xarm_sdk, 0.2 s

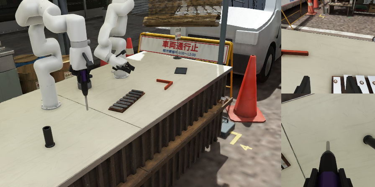R 518 -399 317, 1 -1 -100, -27 -96 1, 28. L 320 152 163, 89 24 -39, 26 -97 0, 50. Camera 1492 -1143 757, -58 70 -41, 78 63 -3
right.set_servo_cartesian([518.1, -399.4, 317.3, 179.5, -0.6, -15.4])
right.set_gripper_position(270)
left.set_servo_cartesian([320.2, 151.6, 162.7, -180.0, -67.1, 15.1])
left.set_gripper_position(481)

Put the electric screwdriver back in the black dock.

right.set_servo_cartesian([499.2, -451.0, 315.2, 179.5, -0.6, -23.0])
right.set_gripper_position(0)
left.set_servo_cartesian([320.2, 151.7, 162.7, -180.0, -67.1, 15.1])
